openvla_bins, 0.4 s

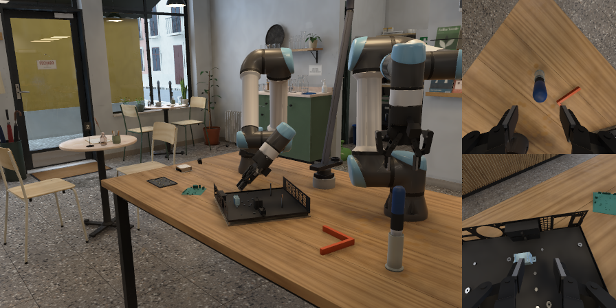R 46 121 1615, -64 77 3, -10 -12 99, 43. L 441 22 1037, 3 97 22, -99 0 15, 60. Camera 567, -3 -97 -22

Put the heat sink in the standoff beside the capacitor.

95 101 184 91 187 113 155 128 128 128 128 128 128 179
